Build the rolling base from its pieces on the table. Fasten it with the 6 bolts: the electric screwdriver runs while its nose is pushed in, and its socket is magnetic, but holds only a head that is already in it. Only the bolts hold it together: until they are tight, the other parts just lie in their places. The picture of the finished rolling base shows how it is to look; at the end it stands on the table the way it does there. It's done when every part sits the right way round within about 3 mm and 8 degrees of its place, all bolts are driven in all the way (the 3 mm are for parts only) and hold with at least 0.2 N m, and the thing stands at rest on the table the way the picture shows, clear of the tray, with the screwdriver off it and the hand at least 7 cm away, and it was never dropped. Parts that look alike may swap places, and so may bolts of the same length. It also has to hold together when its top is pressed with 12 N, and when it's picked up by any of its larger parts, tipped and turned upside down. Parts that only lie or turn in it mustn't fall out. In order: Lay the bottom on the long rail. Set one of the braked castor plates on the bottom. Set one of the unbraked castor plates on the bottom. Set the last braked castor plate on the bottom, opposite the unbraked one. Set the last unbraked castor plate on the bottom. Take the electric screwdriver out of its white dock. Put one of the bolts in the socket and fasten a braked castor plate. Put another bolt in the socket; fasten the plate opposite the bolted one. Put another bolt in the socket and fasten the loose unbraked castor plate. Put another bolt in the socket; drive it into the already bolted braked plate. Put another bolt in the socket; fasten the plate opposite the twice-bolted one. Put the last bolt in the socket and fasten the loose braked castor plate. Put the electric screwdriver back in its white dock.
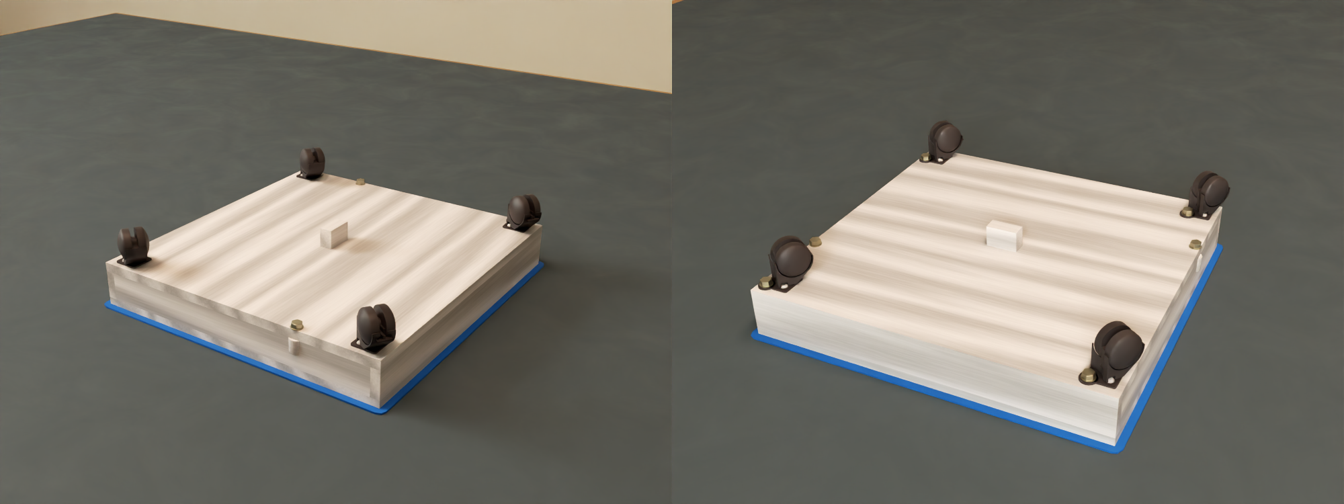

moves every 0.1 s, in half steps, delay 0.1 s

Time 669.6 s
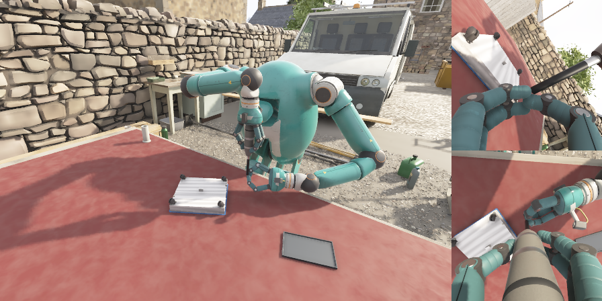C525 R524585437502600498585497448024t500479645i512521647m488519646e468541487 L524617438401501517509416553000t500504629i512497630m488498630e651602453

R499498501500500500500
hold
Re524584493
R500500500 Lt500497498i500502499m500502499
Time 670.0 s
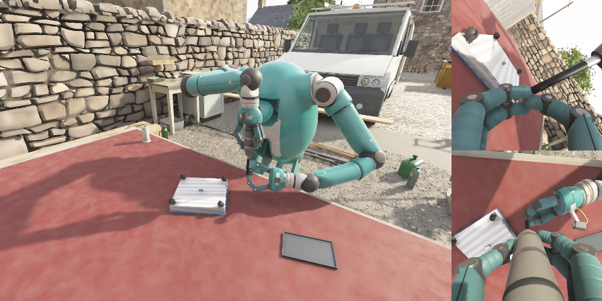C525 R524585437503600498585496448024t500479645i512521647m488519646e470547487 L524617439401501517509416553000t500504629i512497630m488498630e651602453

Lt500498499i500501499m500501499
L499498499t500499500
L500508500m500501500
L500514500t500500499i500501500m500501500
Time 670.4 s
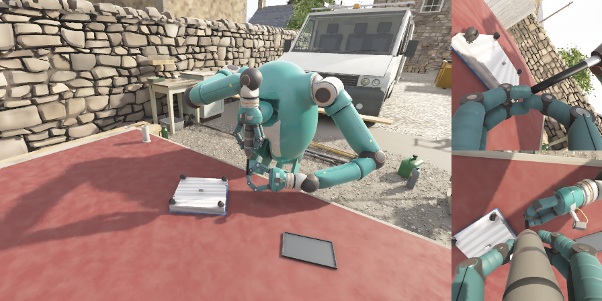C525 R524585437502600497585497448024t500479645i512521647m488519646e471551486 L524617438401500517509416553000t500504629i512497630m488497630e651603453

L501518499t500500499
L501518501t500500499i500500499m500500499
L501514501
L500512500t500499500i500499500m500500499
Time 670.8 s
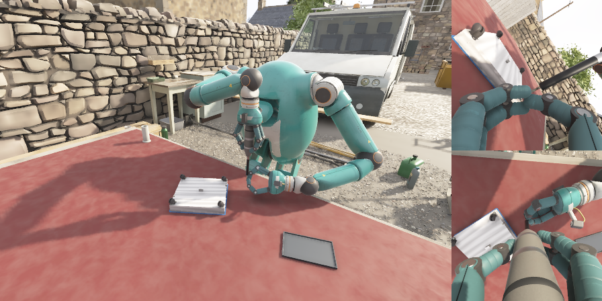C525 R524585437502600498585497448024t500479645i512521647m488519646e471551486 L524621438401500517509416553000t500505628i512497630m488496630e650605455

Lm500501500
hold
Lt500500501m500500501
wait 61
R500492500 L501498501
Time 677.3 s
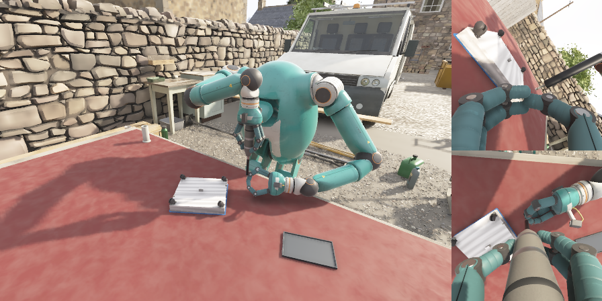C525 R524585437502600498585497448024t500479645i512521647m488519646e471551486 L524622438401501517509416553000t500505630i512496630m488496631e650605455

R499478499500502500500e496472499 L507492499
R493470493500510500500e490450501 L514484495
R479482476500530500500e486438503 L523472492
R464502460500550500500e489446503 L531460489
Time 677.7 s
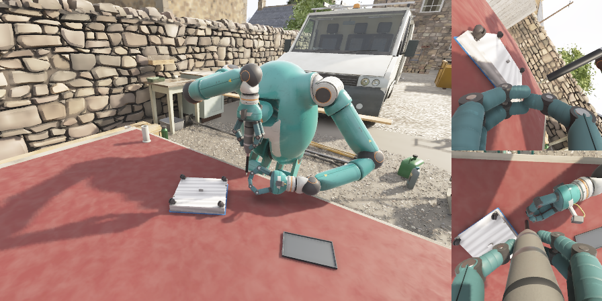C525 R521581433501600498576497435024t500479645i512521647m488519646e469542486 L528617437401501517509416553000t500505630i512496630m488496631e653602455

R456512451500562500500 L541448485
R453514448500566500500 L547440482
R454520447500566500500 L541448485
R453520445500566500500 L533458488
